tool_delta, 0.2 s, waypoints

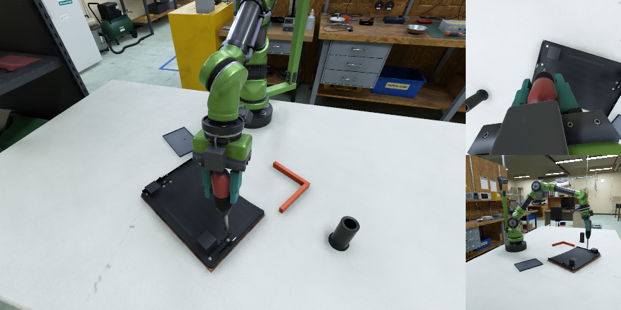R -30 356 270, -6 97 -24, -96 2 29, 41. Camera 542, -2 69 73, 100 2 0

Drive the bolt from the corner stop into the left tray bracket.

R497499511500500499490
